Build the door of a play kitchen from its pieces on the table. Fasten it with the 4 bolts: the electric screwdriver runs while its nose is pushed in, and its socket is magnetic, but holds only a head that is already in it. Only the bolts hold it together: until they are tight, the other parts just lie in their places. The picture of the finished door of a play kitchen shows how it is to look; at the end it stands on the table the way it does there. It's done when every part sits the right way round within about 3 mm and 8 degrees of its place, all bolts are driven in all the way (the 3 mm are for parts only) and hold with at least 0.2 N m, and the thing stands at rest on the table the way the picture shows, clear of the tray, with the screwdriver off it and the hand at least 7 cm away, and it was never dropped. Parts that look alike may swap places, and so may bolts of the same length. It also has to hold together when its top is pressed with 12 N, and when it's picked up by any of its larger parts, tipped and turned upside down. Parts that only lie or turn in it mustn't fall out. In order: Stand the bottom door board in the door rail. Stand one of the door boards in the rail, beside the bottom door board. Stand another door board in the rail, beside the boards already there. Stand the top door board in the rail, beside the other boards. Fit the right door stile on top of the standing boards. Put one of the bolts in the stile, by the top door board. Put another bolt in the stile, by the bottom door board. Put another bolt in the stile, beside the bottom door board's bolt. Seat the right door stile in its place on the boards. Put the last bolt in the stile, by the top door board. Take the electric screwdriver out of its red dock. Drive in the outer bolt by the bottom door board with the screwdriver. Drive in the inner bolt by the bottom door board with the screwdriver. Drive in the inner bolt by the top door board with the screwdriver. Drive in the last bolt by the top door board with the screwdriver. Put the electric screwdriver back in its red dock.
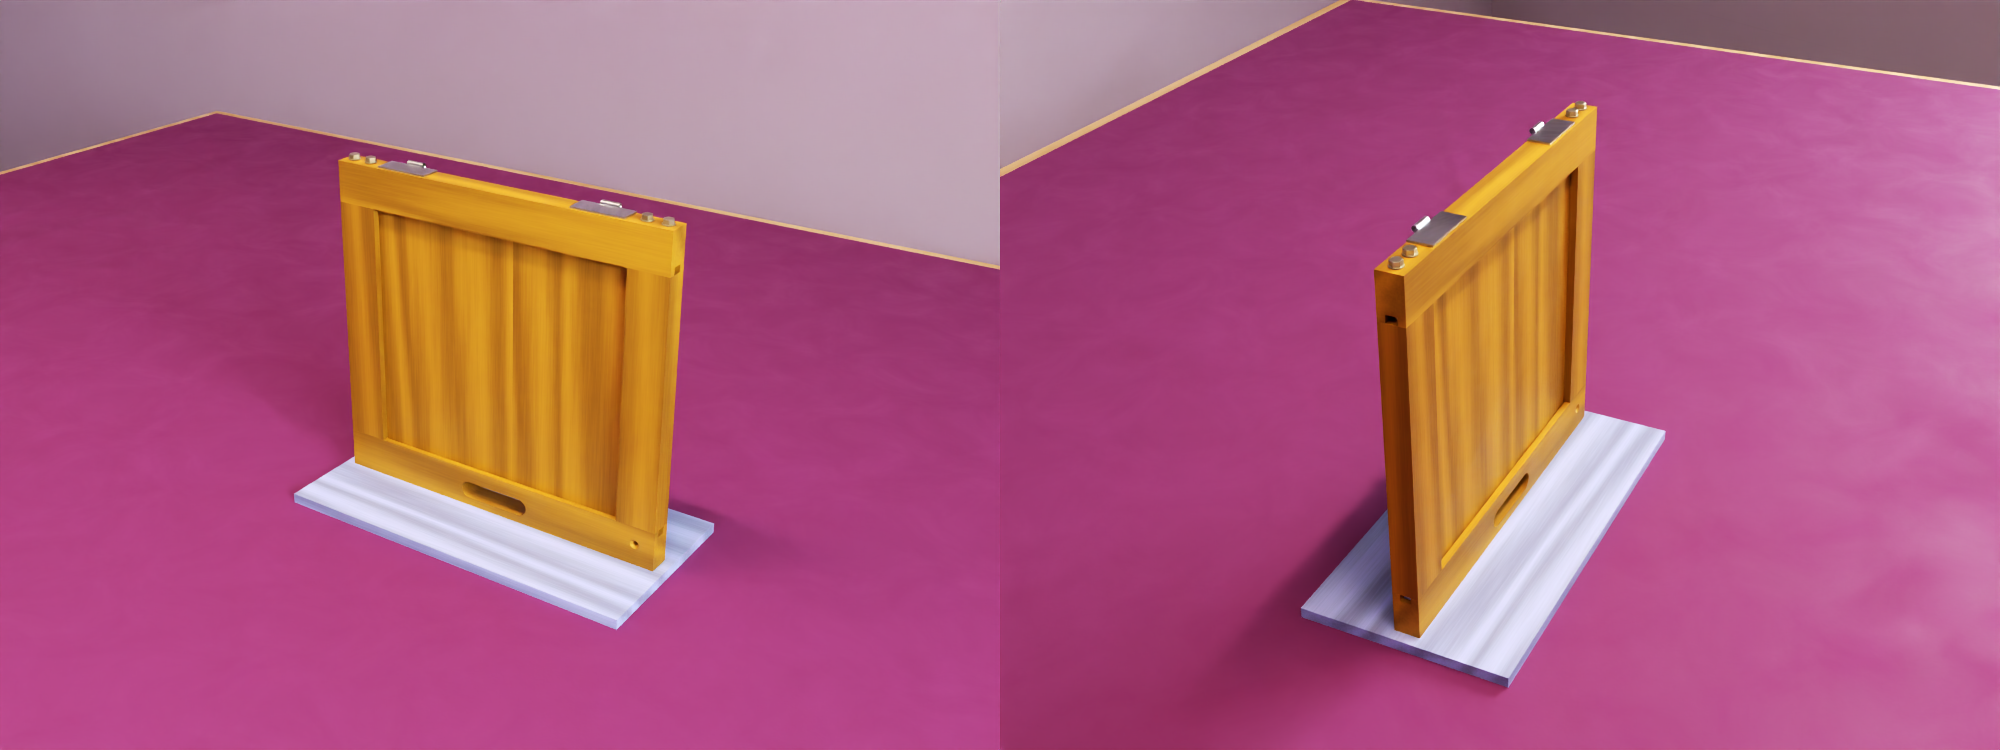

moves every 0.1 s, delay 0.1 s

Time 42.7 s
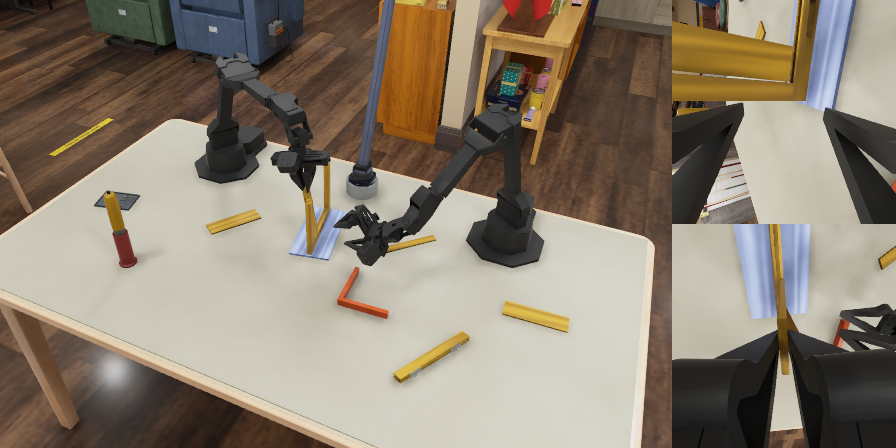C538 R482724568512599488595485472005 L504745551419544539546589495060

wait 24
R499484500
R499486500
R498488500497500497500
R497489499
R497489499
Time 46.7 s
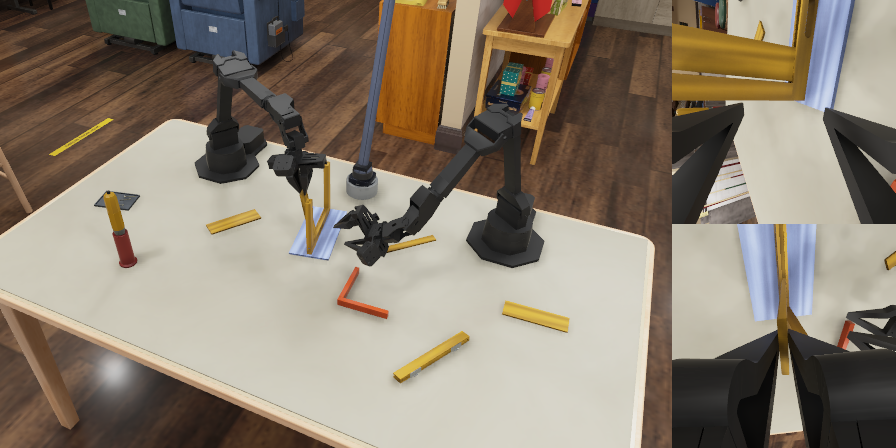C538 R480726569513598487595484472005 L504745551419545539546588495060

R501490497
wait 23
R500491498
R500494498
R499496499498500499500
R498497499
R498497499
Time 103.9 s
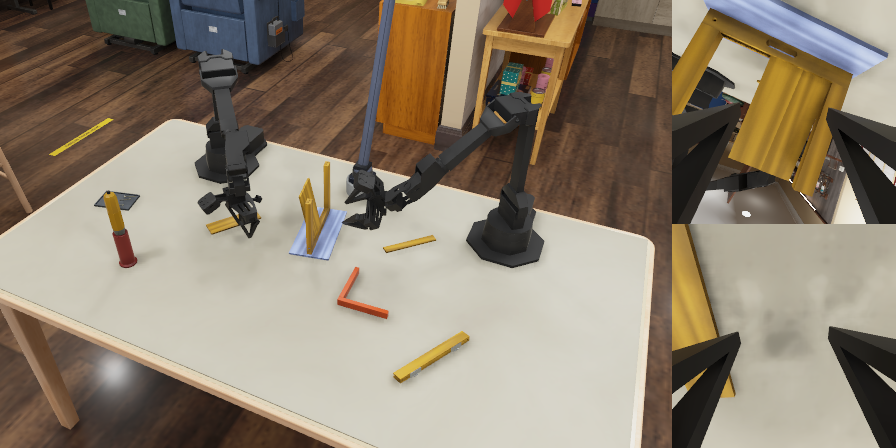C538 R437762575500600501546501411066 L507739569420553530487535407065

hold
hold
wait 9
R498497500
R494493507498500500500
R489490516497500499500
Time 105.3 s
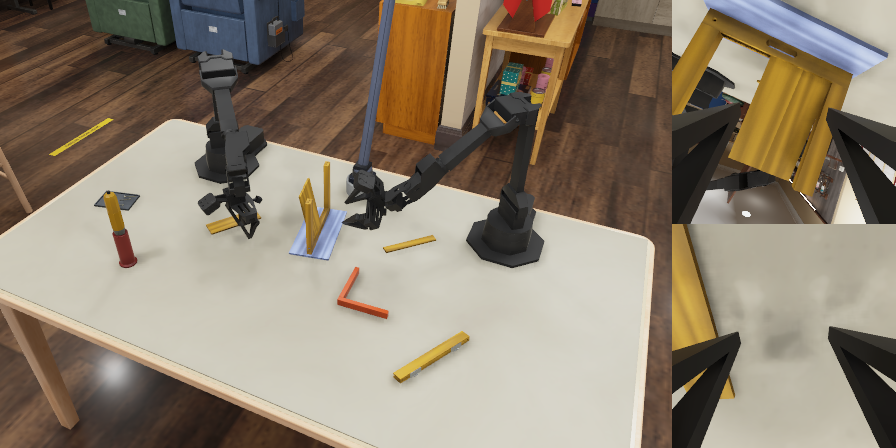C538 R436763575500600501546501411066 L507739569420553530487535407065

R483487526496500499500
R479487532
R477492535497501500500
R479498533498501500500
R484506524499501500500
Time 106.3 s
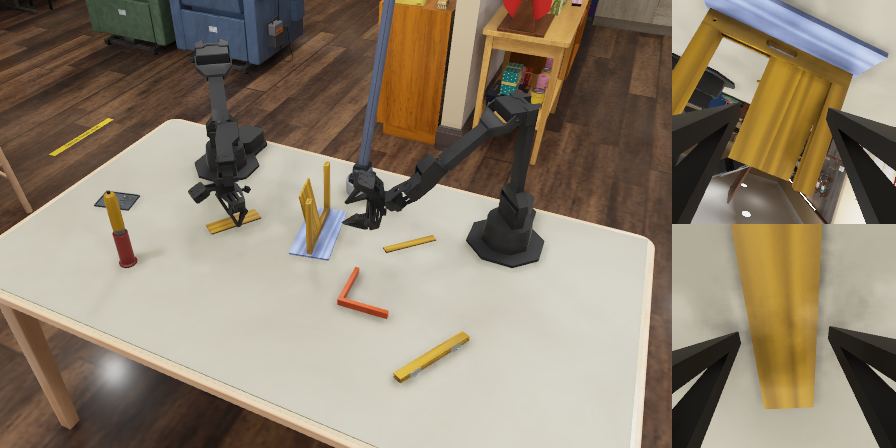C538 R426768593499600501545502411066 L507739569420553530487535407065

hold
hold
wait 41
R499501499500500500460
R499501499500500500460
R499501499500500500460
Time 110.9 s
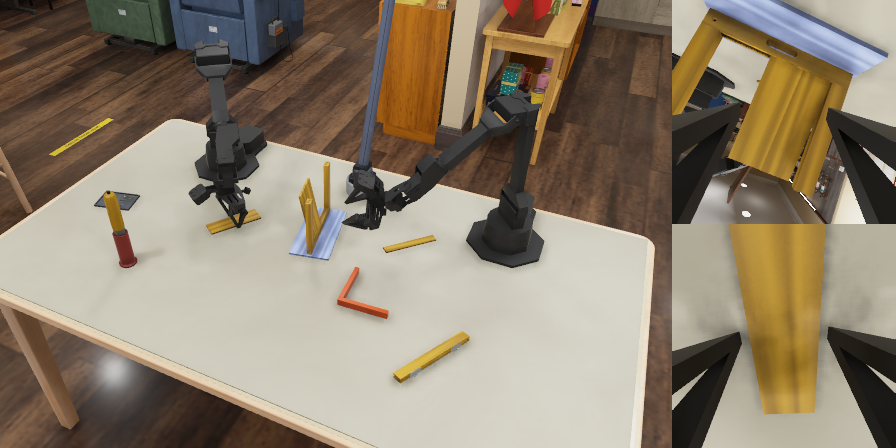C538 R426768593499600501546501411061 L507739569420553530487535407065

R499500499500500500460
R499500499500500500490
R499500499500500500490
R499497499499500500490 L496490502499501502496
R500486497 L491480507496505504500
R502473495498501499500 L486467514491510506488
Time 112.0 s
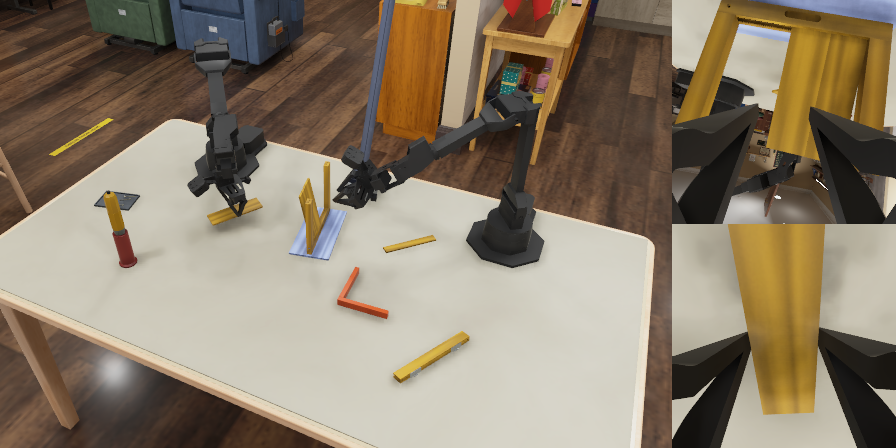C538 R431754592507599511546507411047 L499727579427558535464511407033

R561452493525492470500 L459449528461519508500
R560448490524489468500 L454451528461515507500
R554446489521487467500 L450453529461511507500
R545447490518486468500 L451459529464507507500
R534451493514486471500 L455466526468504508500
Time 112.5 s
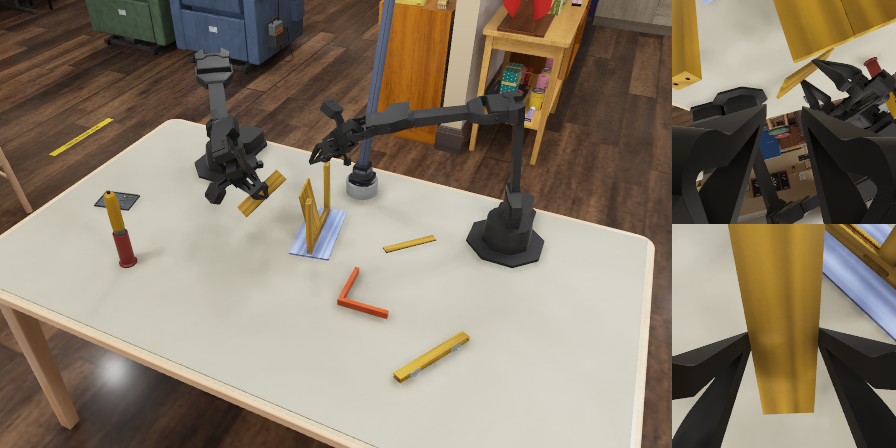C538 R453736590540579547562515423047 L482710592429568519446465424026

R523460495510488477500 L464473520475501507500
R515470497506491483500 L474479513483499506500
L485483506
hold
R502492498
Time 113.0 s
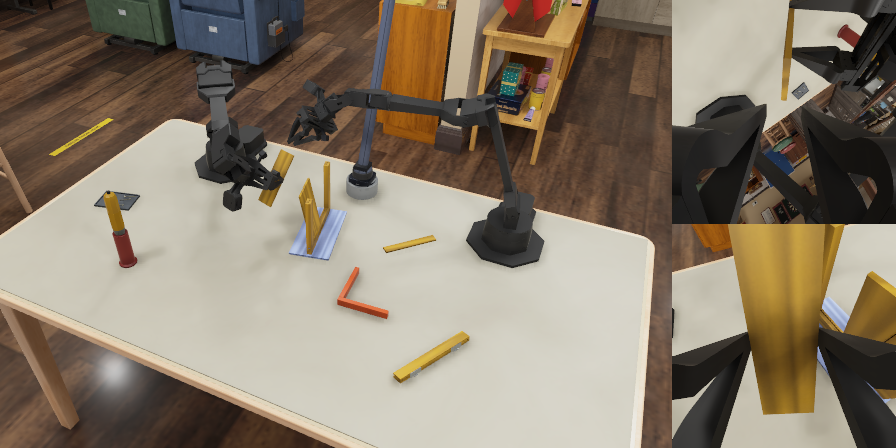C538 R461725588550560562574507433047 L471705599426567502447443437026

hold
hold
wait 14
L499490500500500503492
L496496497
L493505493500500502500
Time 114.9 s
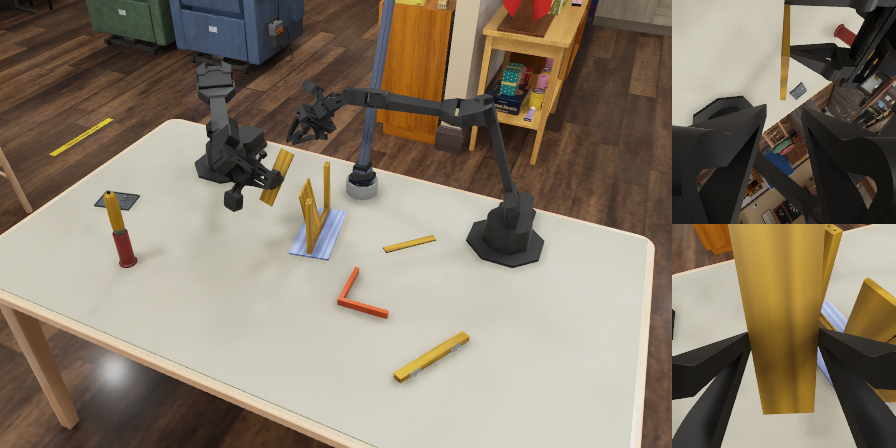C538 R461724588551559563574507434047 L470704599426567500447442438024

L490514489501499501500
L489518486501499501500
L490516486
L492511490
L494506494
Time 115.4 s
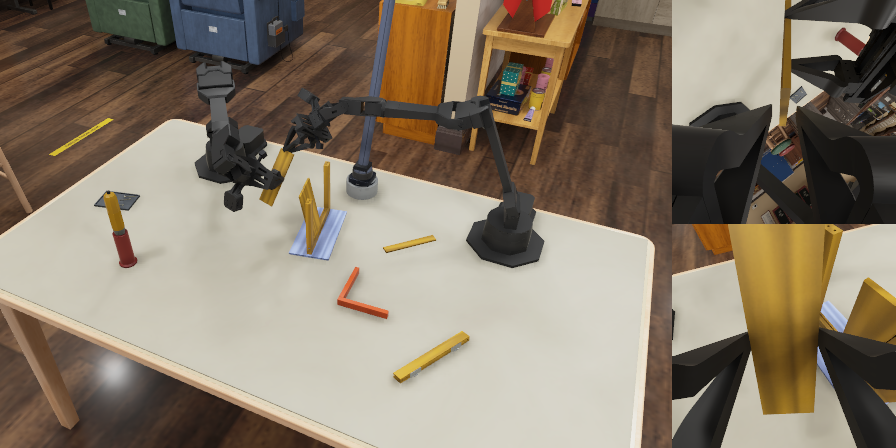C538 R461724588551559563574507434047 L467711595425567500448442438018

hold
hold
hold
hold
hold
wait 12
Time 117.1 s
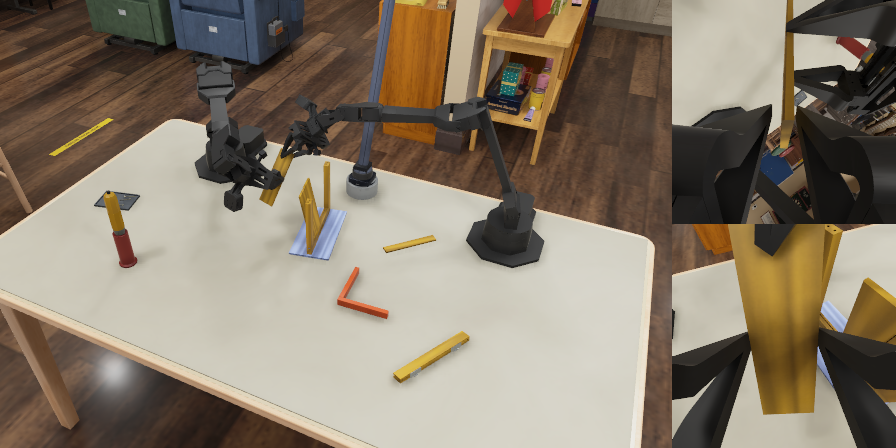C538 R461724588551559563574507434047 L466714594425567500448442438018

hold
L500493499501500502482
hold
hold
hold
L500492500
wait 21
R501493499
hold
hold
hold
L500492500500500502500
hold
hold
hold
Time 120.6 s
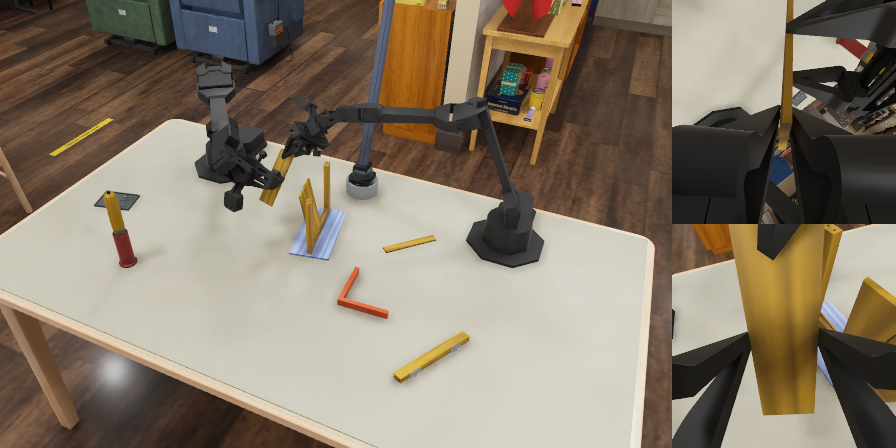C538 R461724588551559563574507434047 L466714594425566501448442438005

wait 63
R501493499498500498517
hold
hold
R501493499
hold
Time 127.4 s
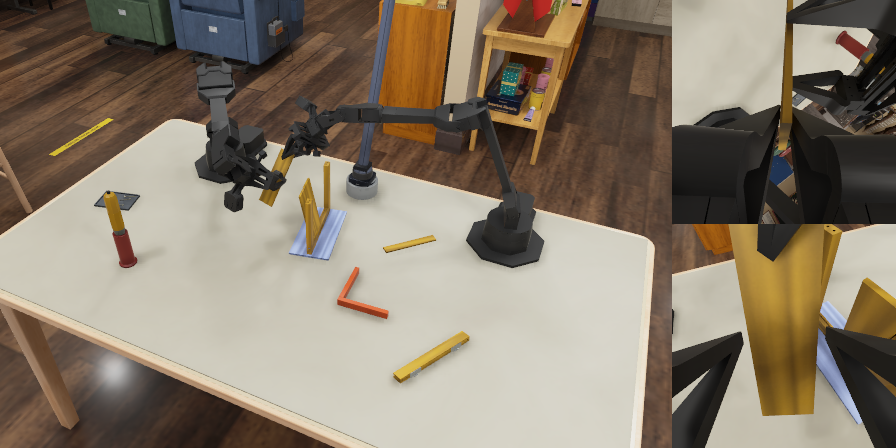C538 R461724588551559563575506434064 L466714594425566500448442438005

hold
R499491497
R495487493499500499500
R490481487498500498500 L501491501502498501500
R486478479496500494500 L502491502505494500500
R491480478492499486500 L504492503509489498500
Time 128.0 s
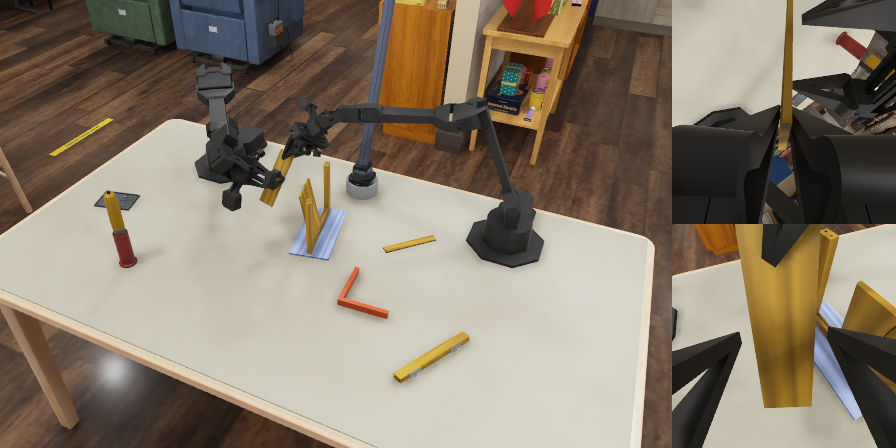C538 R459721585551559563575505434064 L466715593426567500449443435005

R503488484486499477500 L507494504513482496500
R517498493481500470500 L510497504516476495500
R526509499478503468500 L514499503517471494500
R527513502475506469500 L516499501517469494500
R524516501473509471500 L517498499517467494500
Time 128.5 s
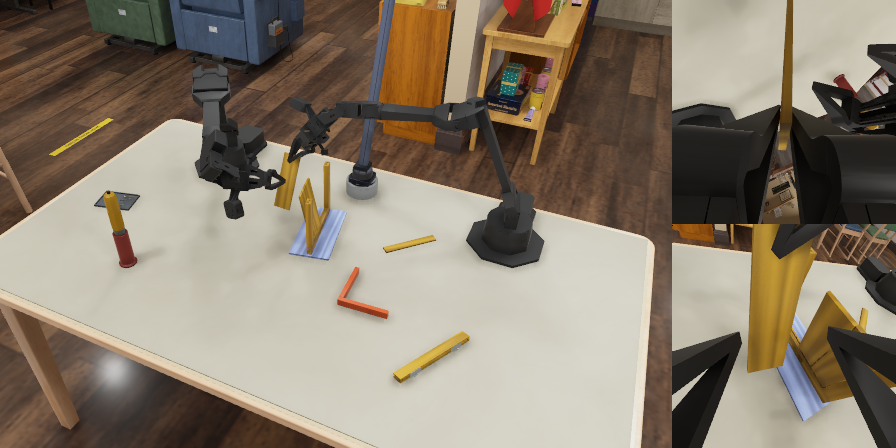C538 R464725582572548550569462438064 L471718594435575491473466410005

R519520501471512475500 L517497498516465495500
R513525501469515479500 L517497497514463497500
R507527503469516485500 L517496497513462499500
R502529504470517491500 L518494497511462500500
R499526506475515496500 L519492496510462502500
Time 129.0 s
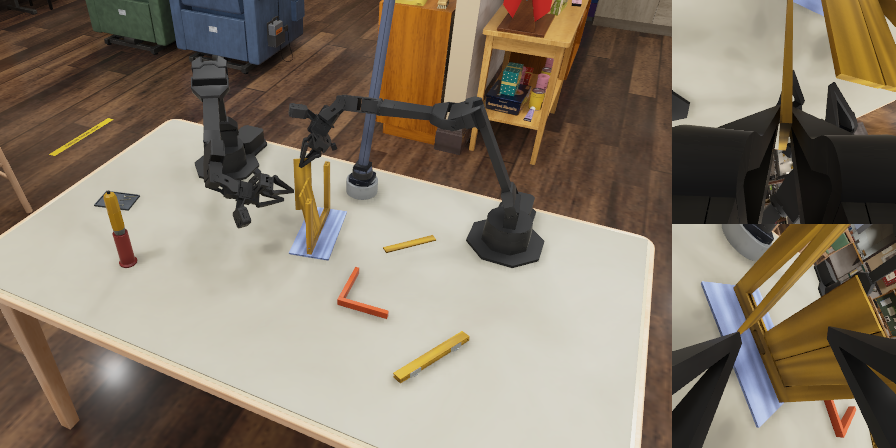C538 R469739583590540519544423454064 L479720593449583477524488404005

R496519506481512500500 L520490494509462503500
R496510504487509501500 L520489494507461505500
R497501501 L520488493506461506500
L520487494505461508500
L520485494504461509500
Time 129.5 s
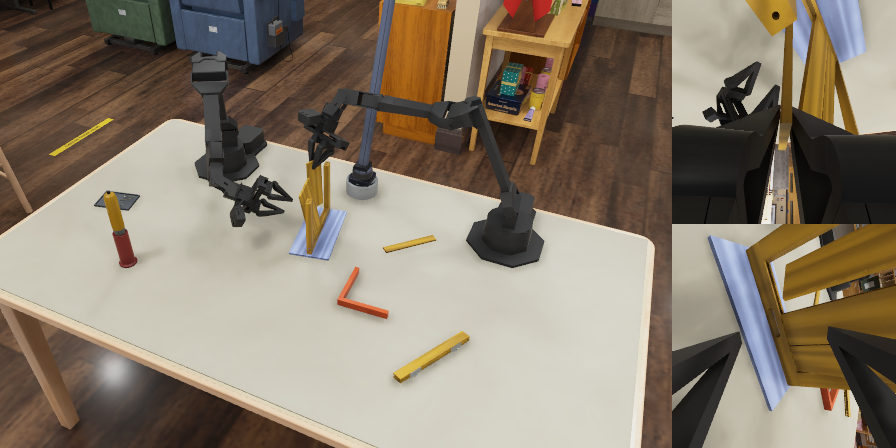C538 R468748586591542503540417462064 L488720590464585461574500432005

L520487494502462510500
L520492494501464510500
L518495493500470509500
L513495492501480509500
L509497490501489508500
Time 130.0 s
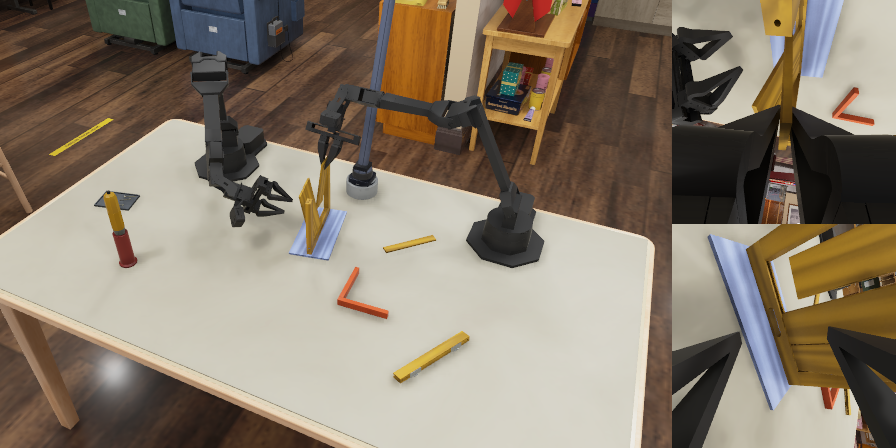C538 R468748586591542503540417462064 L496720587477583449596512475005

L505498491
L503493492501498506500
hold
hold
hold
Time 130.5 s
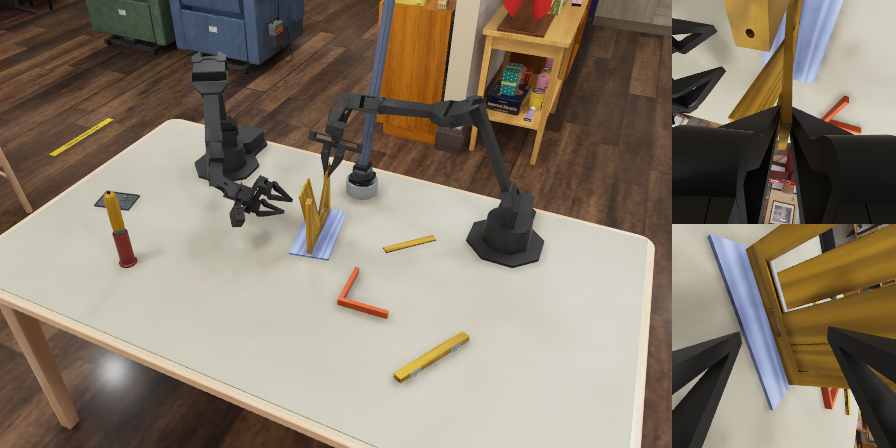C538 R468748586591542503540417462064 L497725586478582448597513479005

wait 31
L500484499
L501486499
L501488500
L502490500500501504500
L502490500
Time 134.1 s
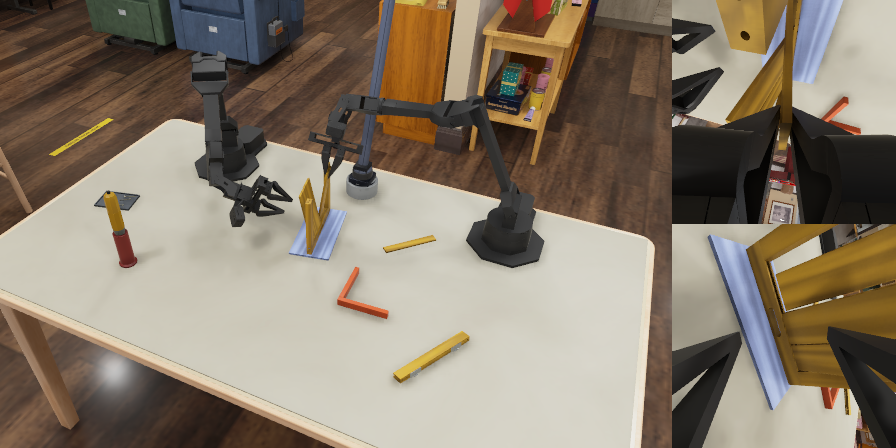C538 R468748586591542503540417462064 L497726585478582448597513480005

L502489500
L503487499
L505485499
L506484498501500504500
L506485498
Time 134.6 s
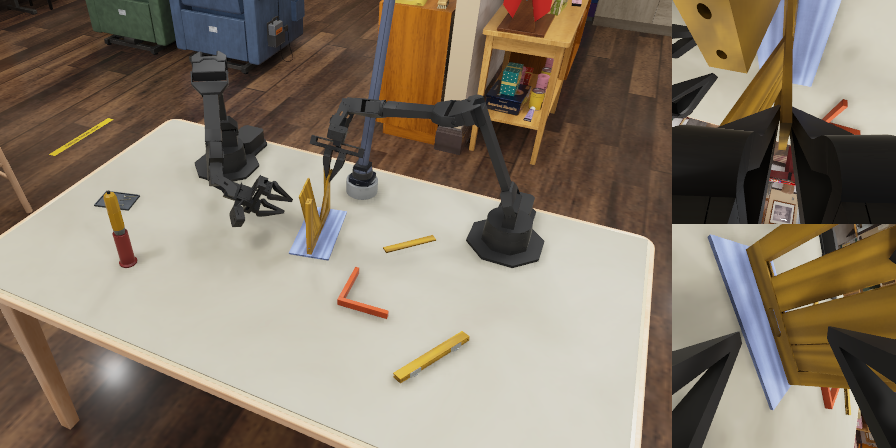C538 R468748586591542502540417462064 L498728585477582447597513479005

hold
L503485499
L499492499499501502500
L496499499498501500500
L495502499
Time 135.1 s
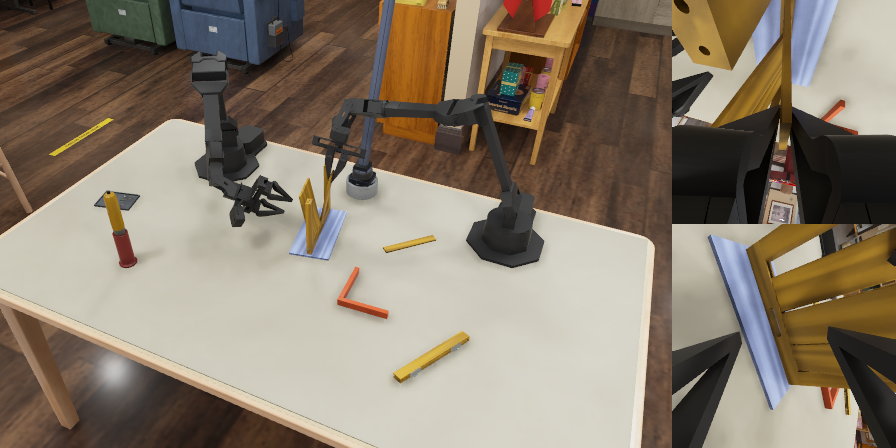C538 R468748586591542502540417462064 L499728585477582447597514480005

L495503499
L497501498
hold
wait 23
L498500498500500499500
L494498499500500498500
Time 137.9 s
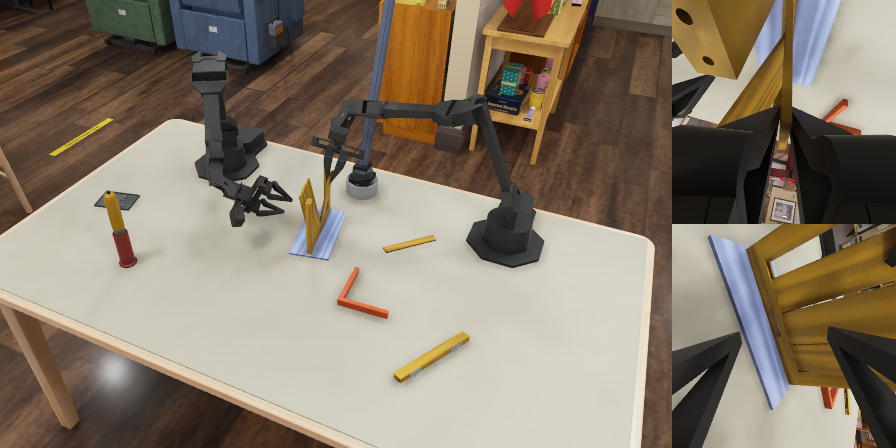C538 R468748586591542502540417462064 L498729585477581446597514478005

L491495501500499496500
L489495501499499494500
L489495502499499494500
L489495501499499494500
L489495501499499493500
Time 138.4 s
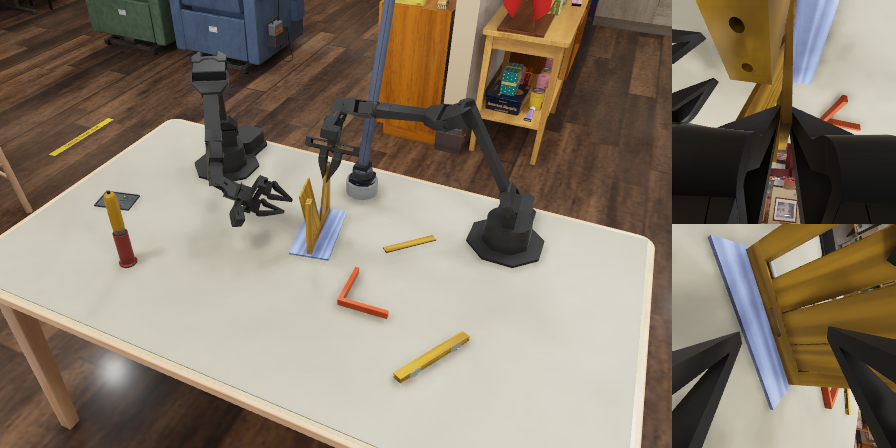C538 R468748586591542502540417462064 L495728586483582445597505478005

L489495500499499493500
L489494500498499493500
L490494499498499494500
L491494499499499495500
L493494498499499497500
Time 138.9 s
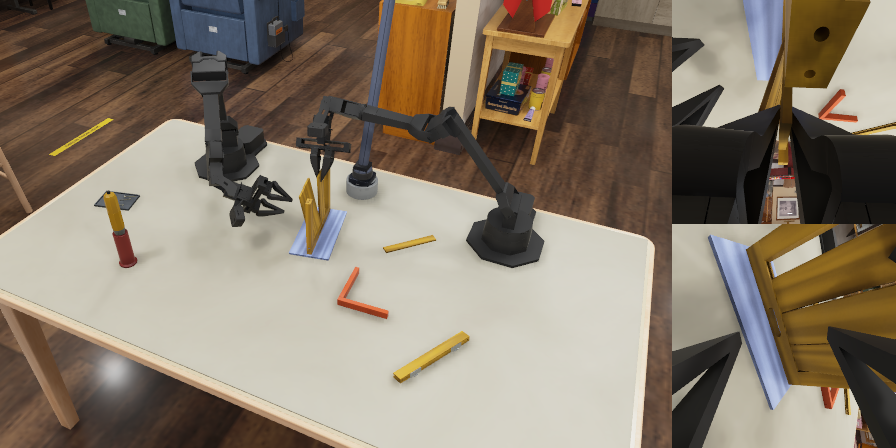C538 R468748586591542502540417462064 L491728587493582443597492478005

hold
hold
hold
hold
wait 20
L499494497500499502540
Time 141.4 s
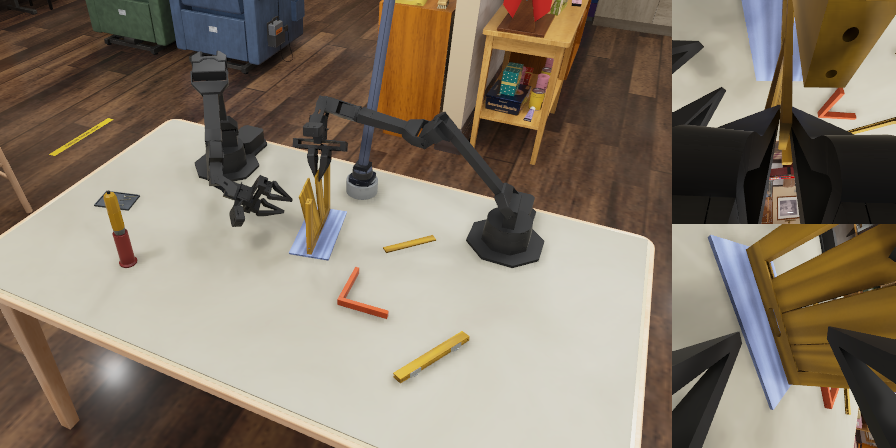C538 R468748586591542502540417462064 L490728587495582442597490478005

L499494497500499502540
L499494497500499502540
L499494497500500502533
hold
hold
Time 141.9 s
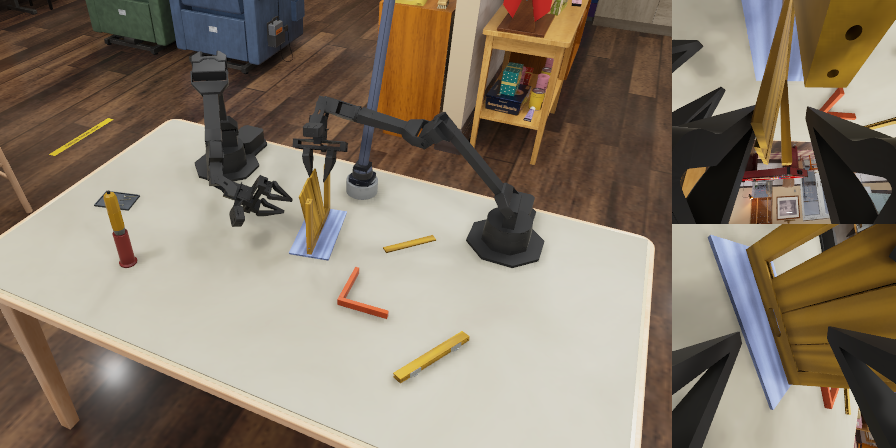C538 R468748586591542502540417462064 L490729587495582442597490478037

hold
hold
hold
hold
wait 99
L499486498
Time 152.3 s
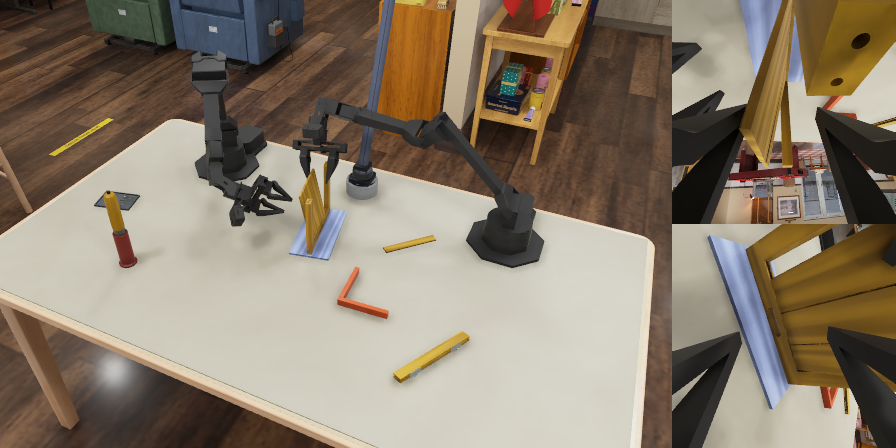C538 R468747586591542502540417462064 L490729587495581442597490478048

L499471500501500507500
L500456501502501512500
L505448502503505514500
L513445504505510515497
L527459504506518509507
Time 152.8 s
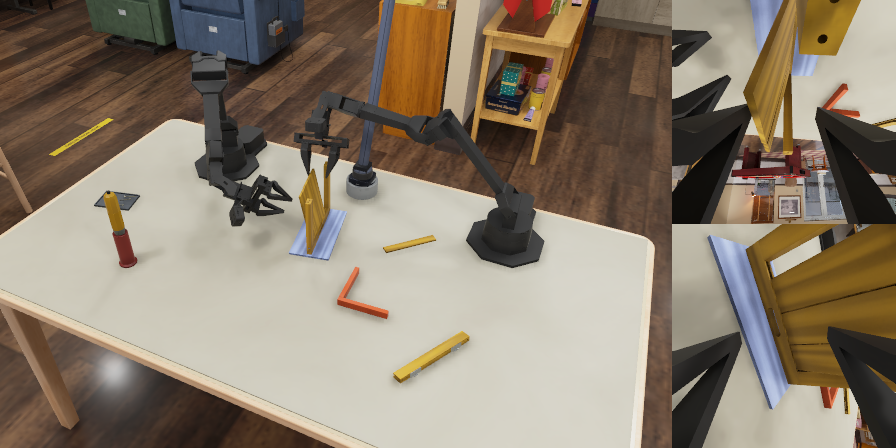C538 R468747586591542502540417462064 L491723587489582443597496475048

L539479503507524503500
L550498499507526498500
L556511495508526495500
L558520493509524493500
L557525493510522491503
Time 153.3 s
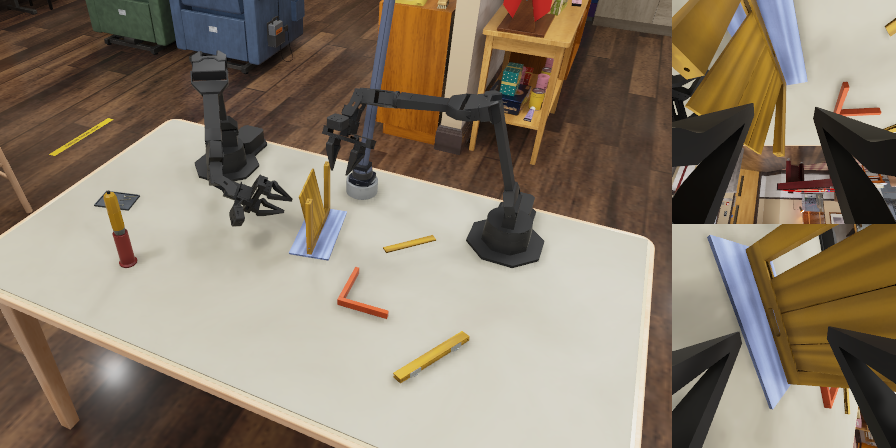C538 R468747586591542502540417462064 L510724587475588459581496442045

L555528493510520490500
L554531495511519488495
L553533496513520486500
L553535496515521485500
L552535498517521485500
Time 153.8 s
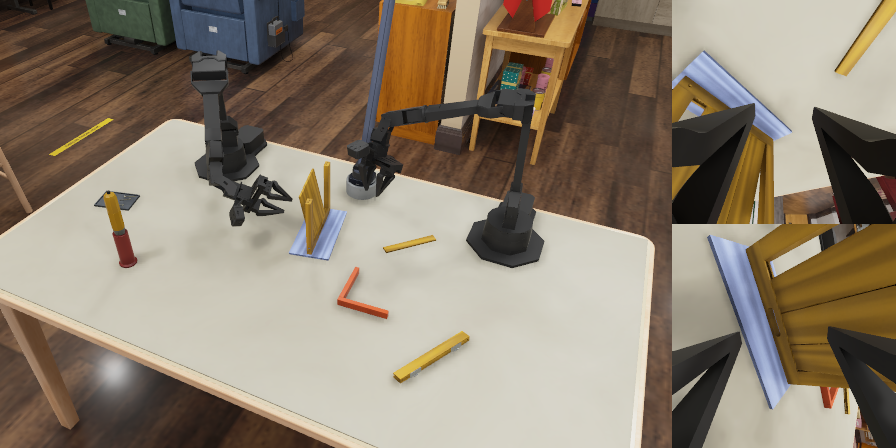C538 R468747586591542502540417462064 L533740585487597479557490418043

L549536500518519486500
L540540502516515489500
L529542501513509492500
L516536501508504496500
L507528501
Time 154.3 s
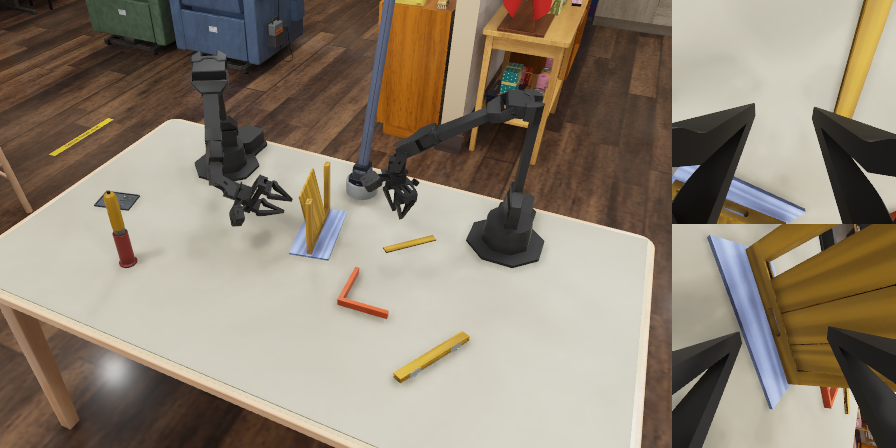C538 R468747586591542502540417462064 L548756584501600499537499407043

L502516501
hold
hold
hold
hold
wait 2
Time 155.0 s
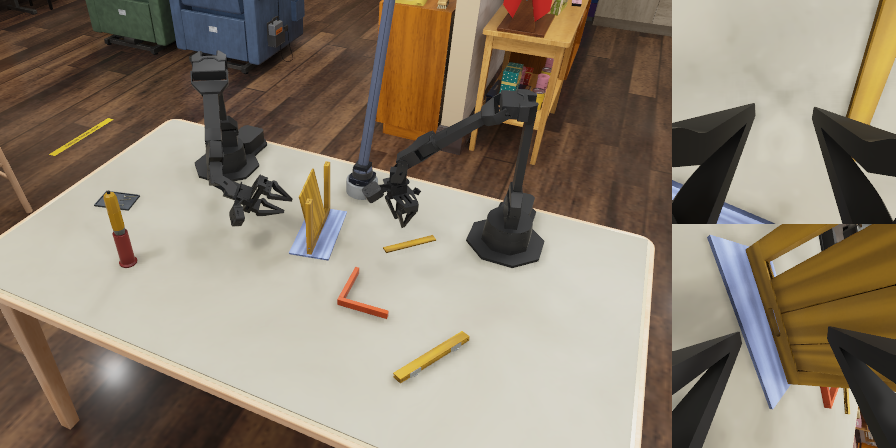C538 R468747586591542502540417462064 L549762584503600501537500407043

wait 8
L500498495
L502496488501500502500
L506495477501500503500
L510494467
L513496463
L514500463
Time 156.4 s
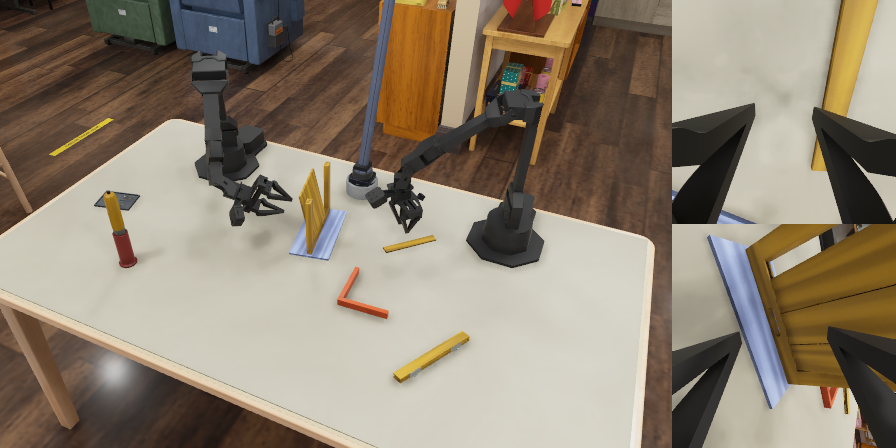C538 R468747586591542502540417462064 L552762577503600502536501407043

L512506472
L508512484500499501500
L504513494
L502513499
L500510500
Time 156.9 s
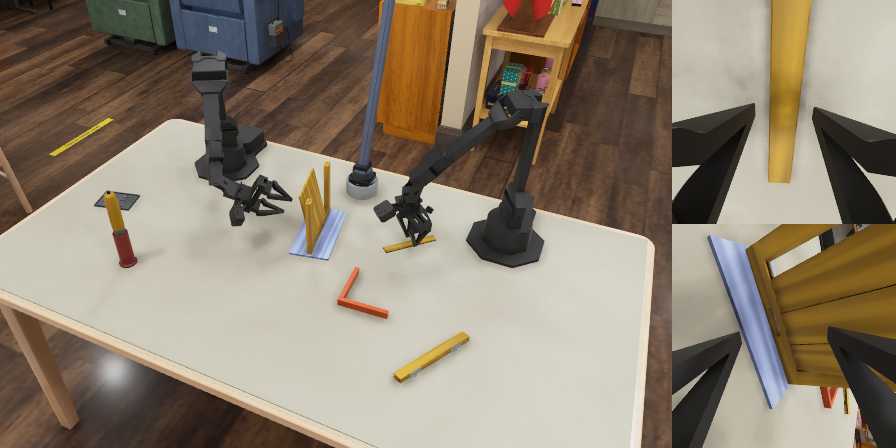C538 R468747586591542502540417462064 L556766568502600502537501407043

hold
L499502500
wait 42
L499502500500500500460
L499502500500500500460
L499502500500500500460
L499502500500500500466
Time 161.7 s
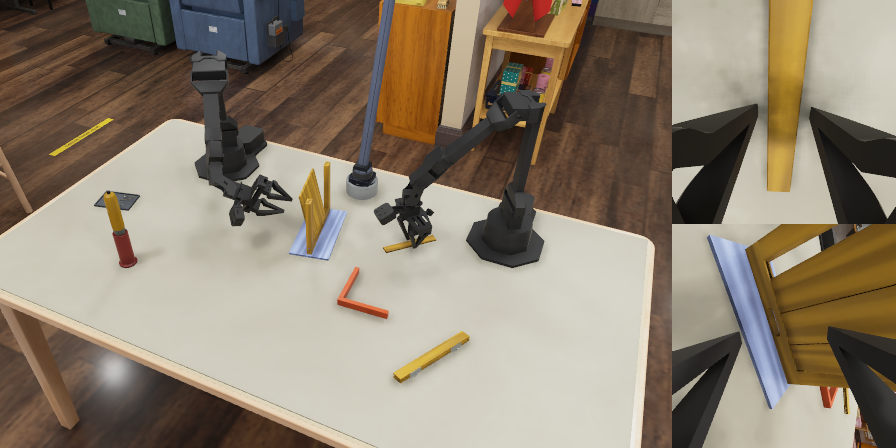C538 R468747586591542502540416462064 L557768568502600502537501407034

hold
hold
R500492497497500499495 L499501500
R500488492493499499500 L497493501500501501500
R501481485486498499489 L495482501499501503500
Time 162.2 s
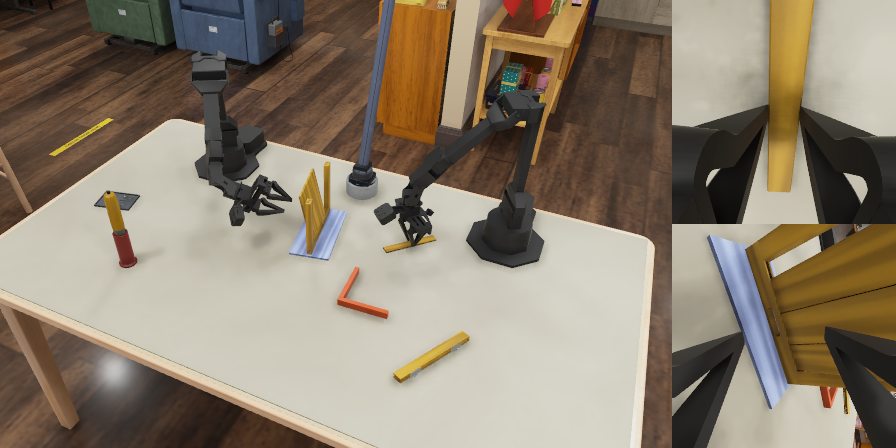C538 R468747586591542502540416462059 L557768568502600502537501407022

R502472474477496499500 L492468498497501503500
R502463464469494500487 L487455492495502504500
R502458457463493500500 L482457478487504501500
R502456453459492500486 L477465461478506499500
R504455451457491501500 L471472448471508499500
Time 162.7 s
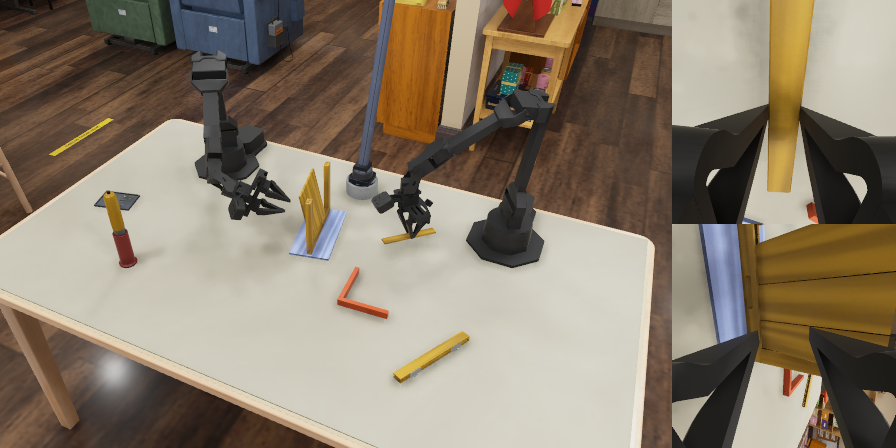C538 R469740576591542496542409494033 L554757565503600493535493406021

R506453450456491502500 L466477443467509499500
R508455449457491503500 L461476442465509501500
R509457449457491503500 L457472445465509502500
R511458449457490504500 L452466450465510504500
R512459448456491505500 L447462455465510505500
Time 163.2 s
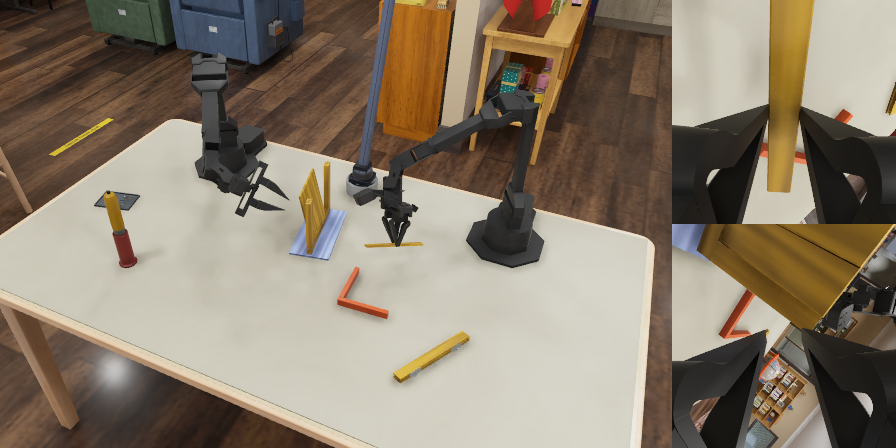C538 R471723554591539483541429557026 L540748541500584446524448418021

R513461451458491505500 L443460462466510507500
R513463456462492505500 L441458467466510509500
R512468465469494504500 L441456473467511510500
R509473473476496503500 L442453477468512511500
R506479482484498502500 L446453484470512511500
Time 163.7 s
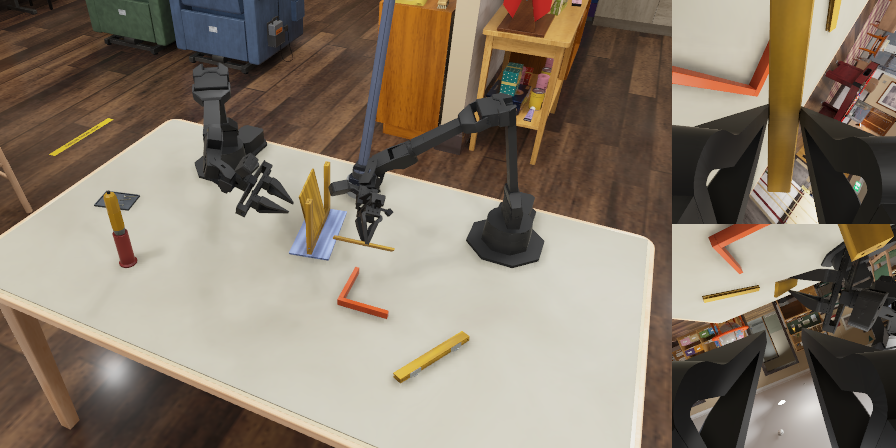C538 R476712538590535475537468587026 L518734527483551416521418446021

L451454491473511511500
L459460496478509510500
L468468499483508508500
L479477500489505506500
L487484500
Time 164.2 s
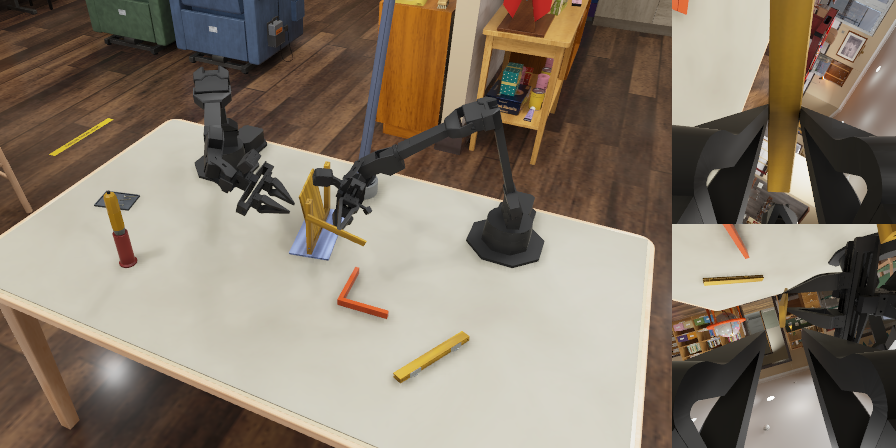C538 R476711536590535474537473589026 L503722525469524408525409468021

L493488501
L495490501498501503500
hold
L497491501
hold
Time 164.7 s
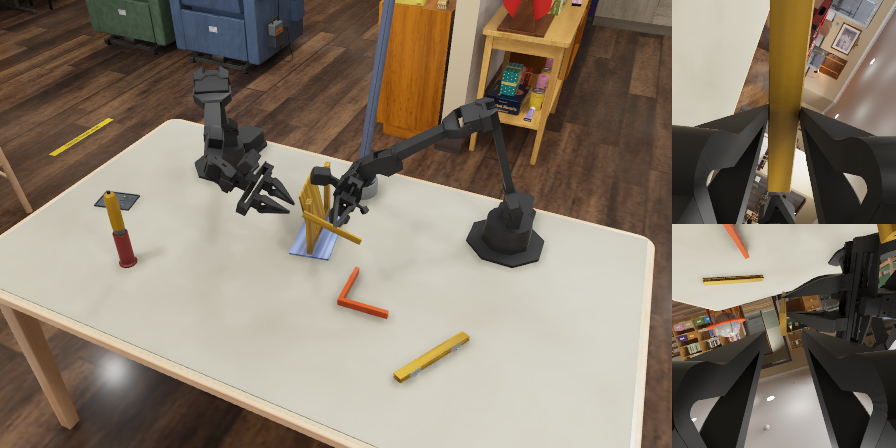C538 R476711536590535474537473589026 L502721524468521408525408470021

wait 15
R505491498497500499492
R512492496
R519494494497500498500
R524496493
R524496493
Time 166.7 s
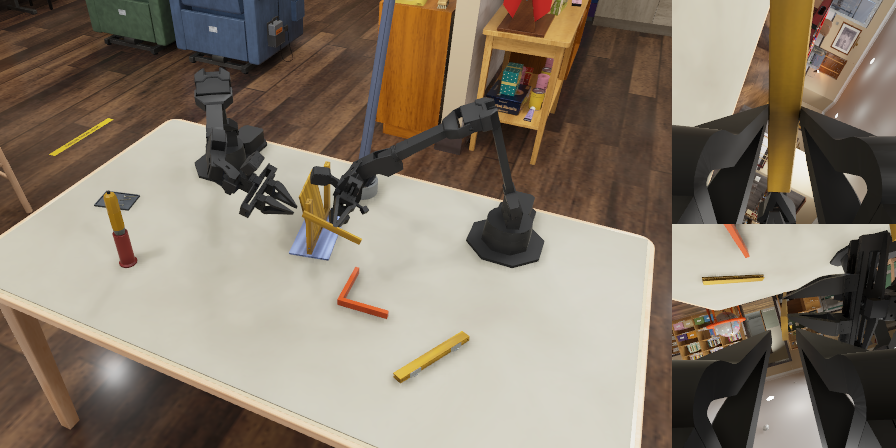C538 R480713534590534473536473589018 L502721524468521408525408470021

R520496492
R515494493
hold
R504490496
hold
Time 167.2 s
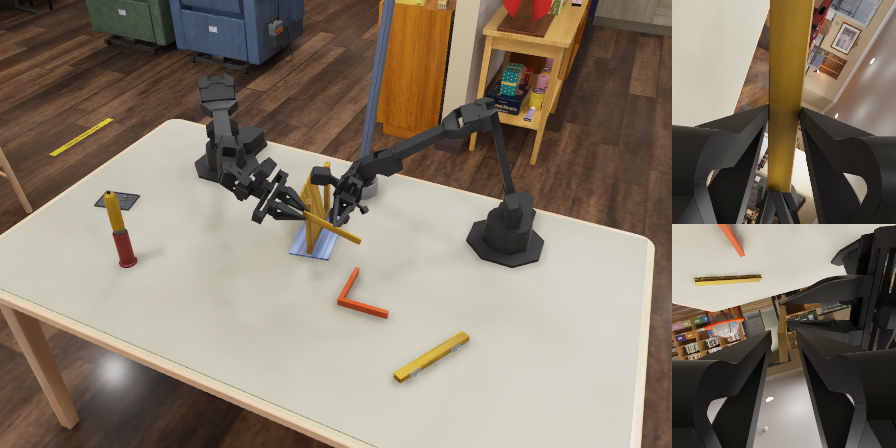C538 R486715533590534474536473589018 L502721524468521408525408470021

hold
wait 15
R501488498497500499482
hold
hold
hold
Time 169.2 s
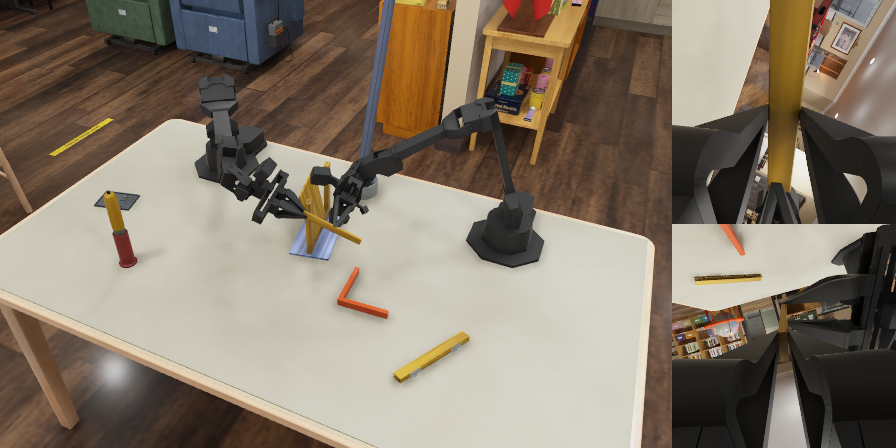C538 R486715532590534474536474589005 L502721524468521408525408470021

hold
hold
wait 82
L498492502499500502517
hold
hold
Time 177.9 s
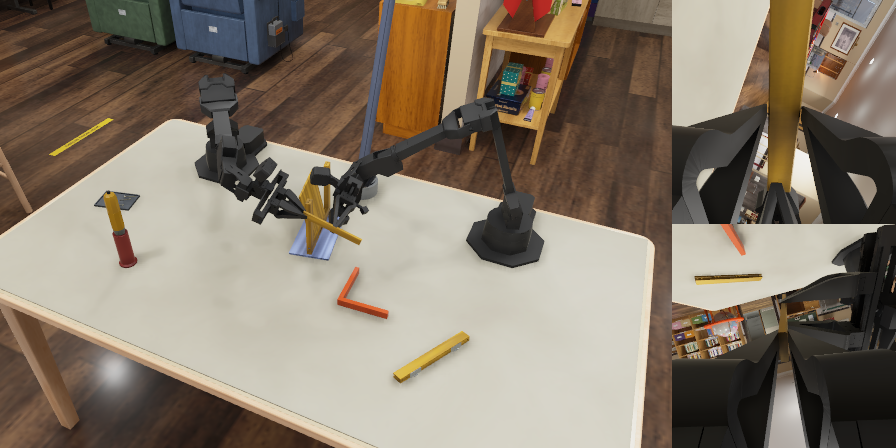C538 R486715532590534474536474590005 L502721524468521408525408470035

hold
R501487500 L499491503
R502481502497500498500 L504486511500500503500
R502477504496499499500 L509481521499502504500
R503477504495499499500 L516480533498507505500
R505477507494498500500 L519482541496514507500
